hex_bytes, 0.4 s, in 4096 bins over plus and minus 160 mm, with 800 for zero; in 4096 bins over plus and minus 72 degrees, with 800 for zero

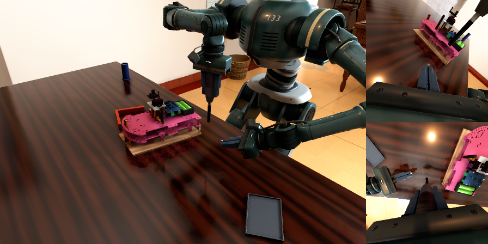R 89 391 850, 0 100 -1, -85 0 53, 31. L 143 551 784, -76 45 47, 39 -26 88, 2. Base. Camera 634, 0 51 86, 100 0 0

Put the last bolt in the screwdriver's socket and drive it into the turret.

800800800800800800FF692C94E9EA7C995297EFF3800800800
